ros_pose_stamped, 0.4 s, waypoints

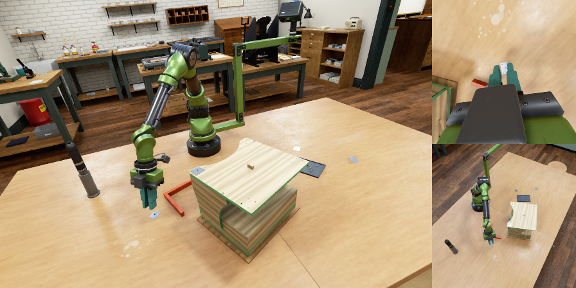R 351 -298 822, 20 -16 -97, -65 -76 0, 15. Camera 957 -238 1350, -83 26 -50, 35 93 -9
pose: {position: {x: 0.3507, y: -0.2983, z: 0.8221}, orientation: {x: 0.931, y: -0.341, z: 0.122, w: 0.043}}
gripper: {position: 0.0152}

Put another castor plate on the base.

pose: {position: {x: 0.3479, y: -0.2982, z: 0.7772}, orientation: {x: 0.931, y: -0.341, z: 0.122, w: 0.043}}
